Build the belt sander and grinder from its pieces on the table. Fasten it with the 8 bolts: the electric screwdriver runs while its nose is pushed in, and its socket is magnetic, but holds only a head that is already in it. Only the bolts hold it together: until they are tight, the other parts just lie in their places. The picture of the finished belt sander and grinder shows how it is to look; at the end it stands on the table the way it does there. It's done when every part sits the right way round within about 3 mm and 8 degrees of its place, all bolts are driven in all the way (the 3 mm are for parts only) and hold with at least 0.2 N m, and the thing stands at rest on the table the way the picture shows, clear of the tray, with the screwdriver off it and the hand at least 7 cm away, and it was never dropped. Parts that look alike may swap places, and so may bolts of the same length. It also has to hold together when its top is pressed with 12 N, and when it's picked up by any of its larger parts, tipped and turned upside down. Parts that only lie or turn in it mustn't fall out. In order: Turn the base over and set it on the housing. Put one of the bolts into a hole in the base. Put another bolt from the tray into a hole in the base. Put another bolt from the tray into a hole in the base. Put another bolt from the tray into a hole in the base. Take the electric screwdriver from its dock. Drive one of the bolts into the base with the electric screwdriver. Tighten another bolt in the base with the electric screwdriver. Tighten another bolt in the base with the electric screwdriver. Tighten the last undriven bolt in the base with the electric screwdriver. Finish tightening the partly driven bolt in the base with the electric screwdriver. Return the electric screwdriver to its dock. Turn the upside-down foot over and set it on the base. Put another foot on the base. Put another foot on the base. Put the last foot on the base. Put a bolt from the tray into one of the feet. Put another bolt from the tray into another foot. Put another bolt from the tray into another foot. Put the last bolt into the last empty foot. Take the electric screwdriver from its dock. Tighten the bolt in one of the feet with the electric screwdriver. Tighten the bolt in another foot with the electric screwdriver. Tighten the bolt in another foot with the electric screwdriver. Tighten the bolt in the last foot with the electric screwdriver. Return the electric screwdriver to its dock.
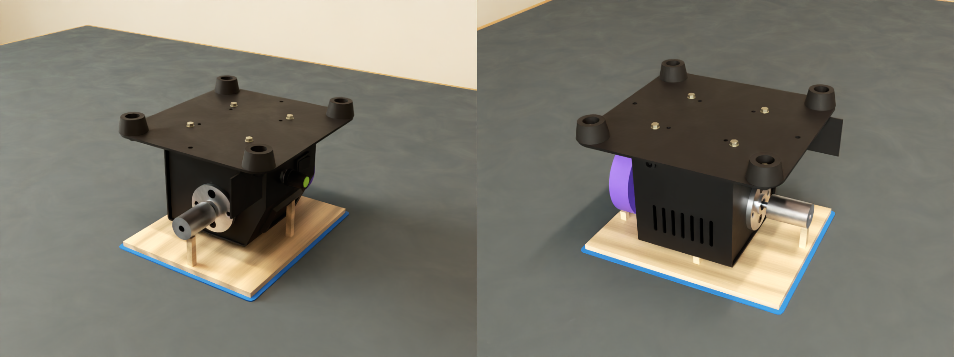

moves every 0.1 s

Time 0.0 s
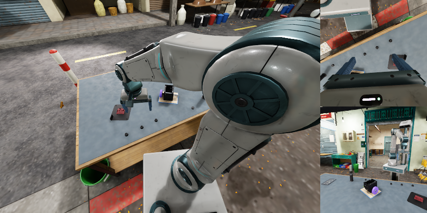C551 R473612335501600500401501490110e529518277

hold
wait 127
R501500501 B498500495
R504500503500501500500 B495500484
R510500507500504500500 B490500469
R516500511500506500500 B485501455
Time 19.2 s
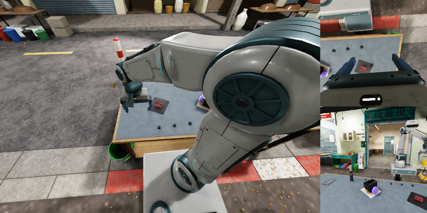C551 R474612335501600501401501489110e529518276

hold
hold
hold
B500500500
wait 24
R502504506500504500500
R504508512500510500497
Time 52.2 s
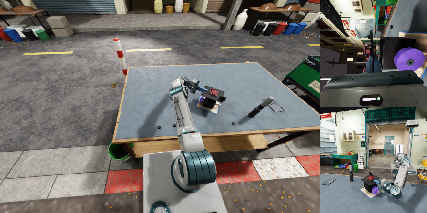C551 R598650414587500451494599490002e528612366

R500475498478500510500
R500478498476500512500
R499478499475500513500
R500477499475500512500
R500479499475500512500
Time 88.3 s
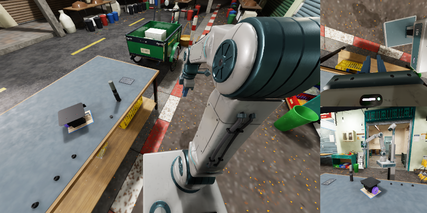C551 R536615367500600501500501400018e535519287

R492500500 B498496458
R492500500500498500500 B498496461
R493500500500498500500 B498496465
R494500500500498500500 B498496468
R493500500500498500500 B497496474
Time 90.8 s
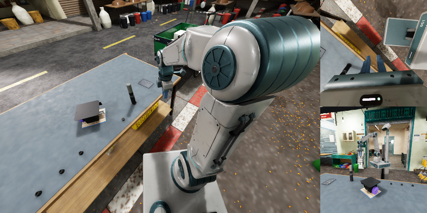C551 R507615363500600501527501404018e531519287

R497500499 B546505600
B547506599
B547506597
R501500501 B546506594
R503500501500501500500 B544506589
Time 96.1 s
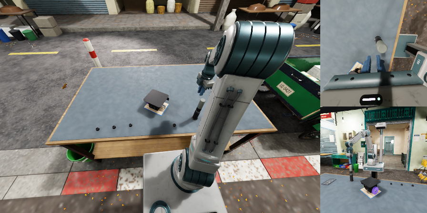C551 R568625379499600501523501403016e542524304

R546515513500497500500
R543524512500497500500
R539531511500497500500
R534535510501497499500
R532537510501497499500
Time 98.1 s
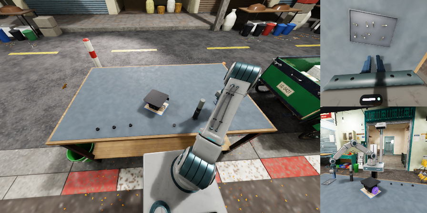C551 R620675393499600501536501407014e578562338

hold
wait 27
R502500501500500500503
R508500502
R516501504499501500505
R526502507499501501500
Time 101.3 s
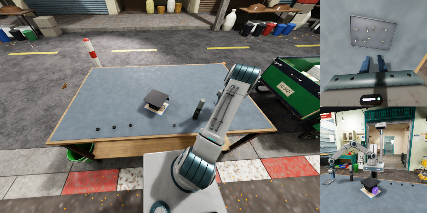C551 R625675395499600500536501407022e580564339

R533504509500502501505
R535506510500502501500
R533507509500501501503
R528508509500501501500
R525508508500501501500
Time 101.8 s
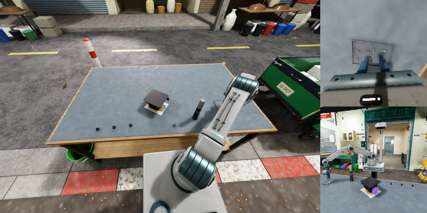C551 R642678400496600500533501406030e590580341

R517508506500501501500
R511507503500501500500
R504504501
R501501500500500500505
R500500500
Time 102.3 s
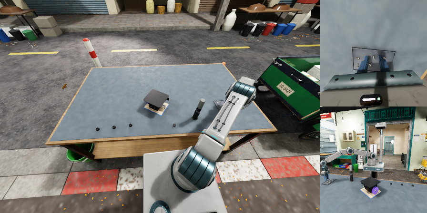C551 R646681401495600499532501405035e594588341

hold
R500500500500500499497
hold
R500500500500500500500
hold
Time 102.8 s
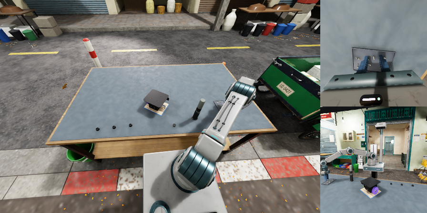C551 R646681401496600499532501405032e594588341

hold
hold
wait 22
R500500500500500500479
R500502501
R500505501500499500500
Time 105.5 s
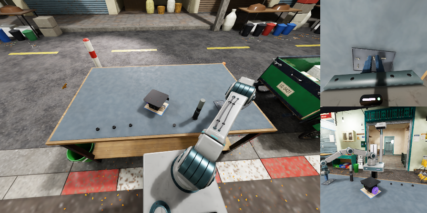C551 R646681401496600499533501405011e594589341

R500506500
R499506499500499500500
R499506499500499500500
R499506500500499500500
R500505501
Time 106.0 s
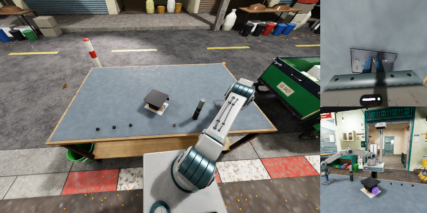C551 R646685401496600499534501406011e594590342

R501504500
R501504499
hold
R500502501
R500502501
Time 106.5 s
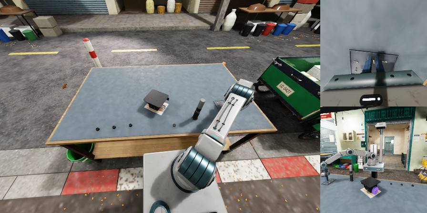C551 R646686401496600499534501406011e594592342

R500502501
R500502500
R500502500
R500500500
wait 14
R500500500500500500489
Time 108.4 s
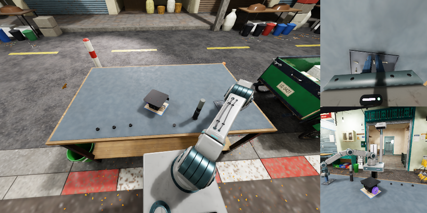C551 R646687401496600499534501406011e595592342

hold
hold
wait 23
R500494500
R499486501
R492480501500504502500
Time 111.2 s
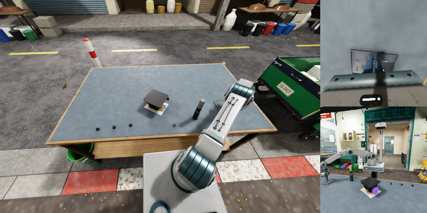C551 R646684401496600499534501406006e594591342

R482480499499510504500
R472482500497518507500
R464486501496524509500
R459490502495526511500
R457490503494526511500
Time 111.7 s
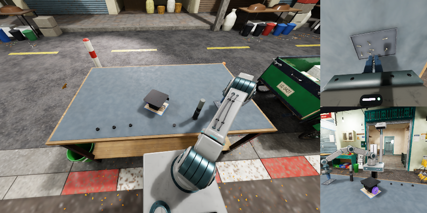C551 R631676402483599498501498400006e590581342

R455489502492526511500
R455487501491526510500
R455486500490526510500
R456487501489525510500
R457489502487525510500
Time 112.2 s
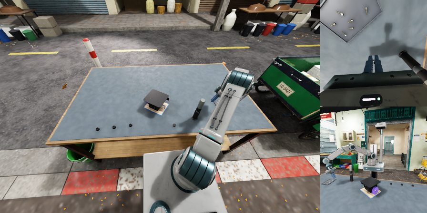C551 R607669403464593495457479412006e582574343

R457490501486524510500
R456488502485523510500e484494507
R455487502484523509500
R455487502483522508500
R457488501482521508500
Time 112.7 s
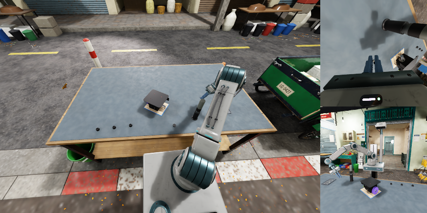C551 R584664404446584490432450447006e574571346

R458488501481521508500
R457488501479520508500
R457488500478519508500
R458489500478518507500
R459489501478517506500
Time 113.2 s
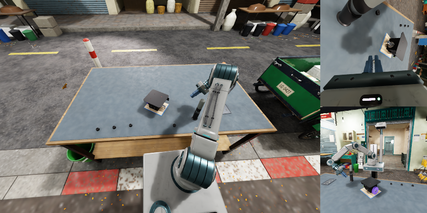C551 R562658404431570483429429496006e567569349

R459489501477517506500
R459490501475516506500
R459490502474515505500
R459490502474513504500e482505508
R459490500474512504500
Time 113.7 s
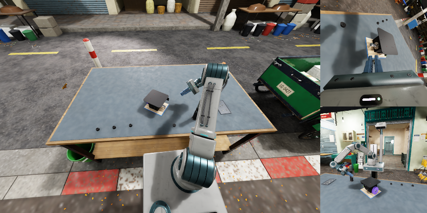C551 R540652404420554475441434547006e559570352

R459489500474511504500
R460487501473511504500
R459487501472510503500
R459489501472508502500
R462491500473507502500
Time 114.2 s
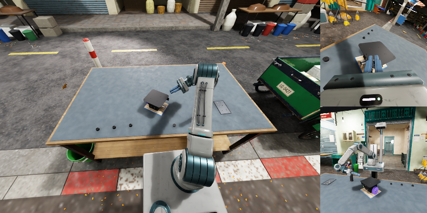C551 R519646404412535468456465583006e551572355

R465493501475506502500
R468497501477505502500
R470502502480503501500
R480510501486502500500
R491517500493501500500e493516507
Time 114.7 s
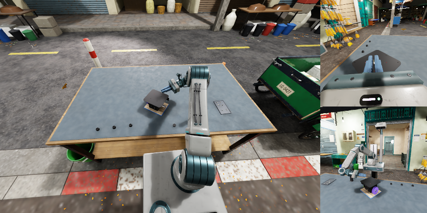C551 R503646405409521464463498593006e545578358

R499519500
R501516500
R501510500500500500500
hold
hold
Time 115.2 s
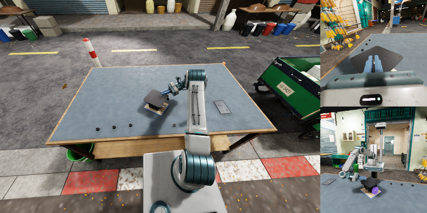C551 R503653405409520464463500593006e544583360

hold
R500500499
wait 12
R500501500
R500504501
R500507501
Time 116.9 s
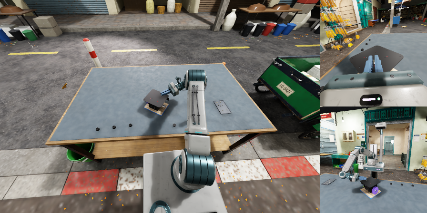C551 R502654405409520464463500593006e544583361

hold
R500502500
hold
R500500500
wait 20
R500501500
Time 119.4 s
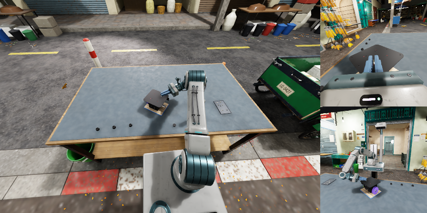C551 R502655405409520464463500593006e544584361

R500502500
R500502500
R500502499
hold
R500502500
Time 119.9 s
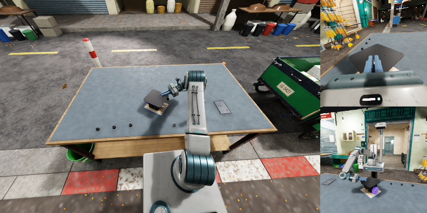C551 R502656405409520464463500593006e544585361

R500502500
R500502500
hold
R500501500
R500501500
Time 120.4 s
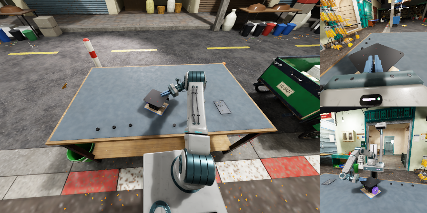C551 R502656405409520464463500593006e544585361

R500501500
R500501500
R499501500
R499501500
hold
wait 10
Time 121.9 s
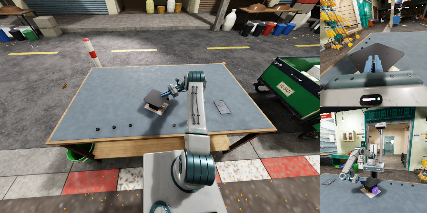C551 R502657405409520464463500593006e544586362

R500500500500501500515
R500500500500501500507
R500500500500500500500
hold
hold
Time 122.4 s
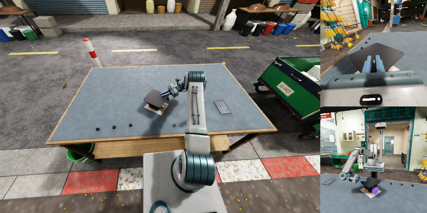C551 R502657405409520464464500593013e544586361

hold
hold
R500500500
hold
hold
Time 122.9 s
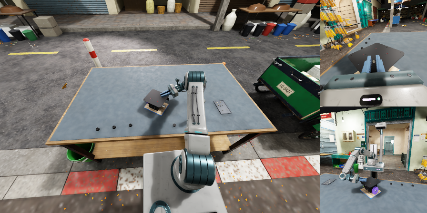C551 R502657405409520464464500593013e544586361

hold
hold
hold
hold
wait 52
R500497500
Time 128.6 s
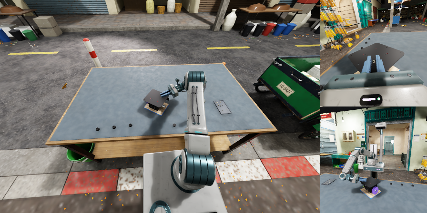C551 R502657405409520464464500593013e544586361

R500489500
R501480500
R504473500501499499500
R512476500503497498505
R528488499508494495500
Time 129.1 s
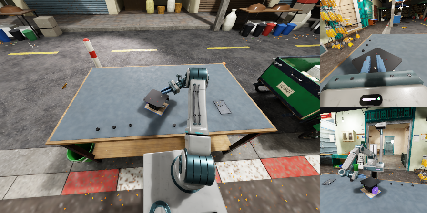C551 R505647405410522463462499592018e545579359

R543501497512491492500
R551508495513489490500
R553511494513489490500
R554513494513489490500e510501499
R553514493513489490505
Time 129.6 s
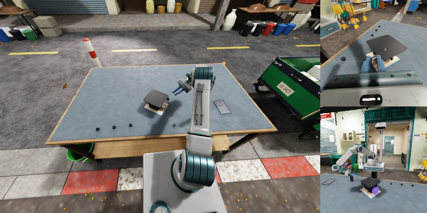C551 R530651403423545456445487582018e551578358

R550514493513489490500
R550514494513489490500
R550513496514489490500
R551513497514490490500
R553513498513490489500
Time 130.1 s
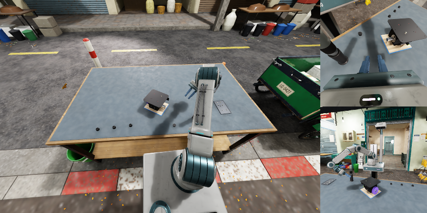C551 R557658400441568457428479566023e557577356

R553513499513489489504
R552513501513489490500
R551512502513489490500
R552512501513490490500e508498496
R552512500514490490500
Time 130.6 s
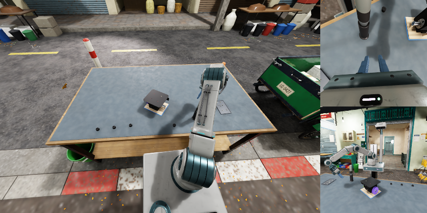C551 R585665401463587466413481545027e563576354

R553513498514489490500
R554515497513489490505
R552517497513490489500
R548518498513491490500
R545516498512491491500
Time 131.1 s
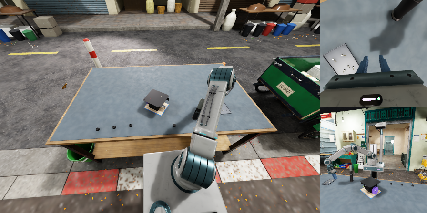C551 R613673400484597484404488524032e570575350

R541514499511491492500
R538511500510492492500
R534509500509494493500
R528508500507495494500
R521508500506496495500
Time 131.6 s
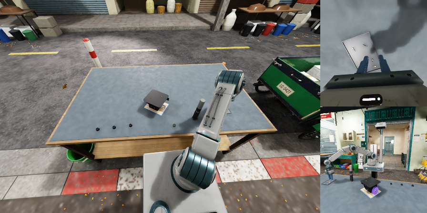C551 R632679399498600499401498510032e578576347

R514507500504497497500
R509506500503498498500
R504504500
hold
hold
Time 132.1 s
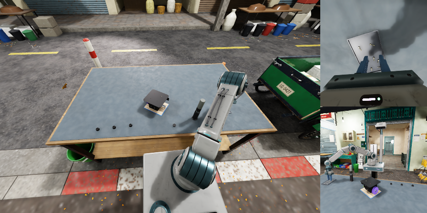C551 R636682399501600504400501506032e580577346

hold
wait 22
R500500500500500500479
R500501501
R501503502
R501505502500501500500
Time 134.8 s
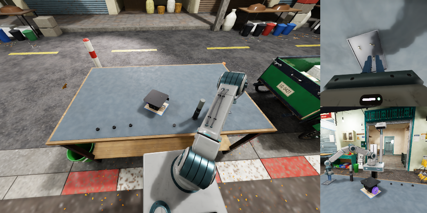C551 R636682400501600504400501507011e581578346

R500505501500502500500
R500505500
R500505500500501500500
R499505500
R499505500
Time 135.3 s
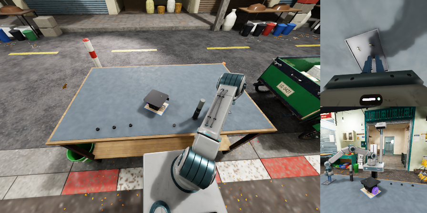C551 R636685400501600503400501509011e581580347

R499504500
hold
R500501500
R500502500
R500503499
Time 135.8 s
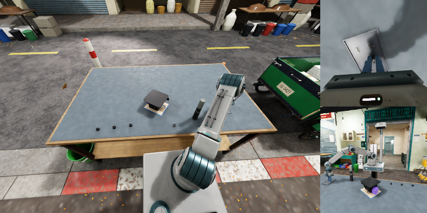C551 R636686400501600503400501509011e581580347

hold
R500501499
R500501500
hold
R500501500
R500502500
hold
R500500500
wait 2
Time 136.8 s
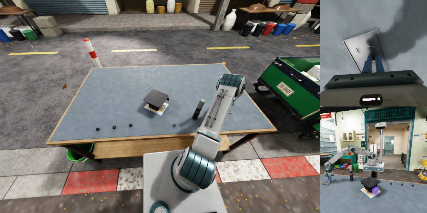C551 R636687400501600503400501509011e581581347

hold
hold
hold
hold
hold
hold
hold
hold
hold
hold
hold
R500500501500500500489
hold
R500500500
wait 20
R500497500
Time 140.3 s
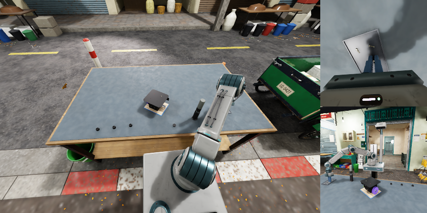C551 R636687400501600503400501509006e581581347

R500489500
R495482499499499500500
R484480497495494500500
R472481495490489499500
R461483493486484498500
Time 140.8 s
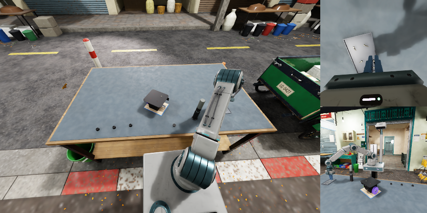C551 R628678398502600494400502498006e576575348

R454485492484481496500
R450487492484480495500
R449488492484480495500
R450487492484480494500
R452486493484480493500
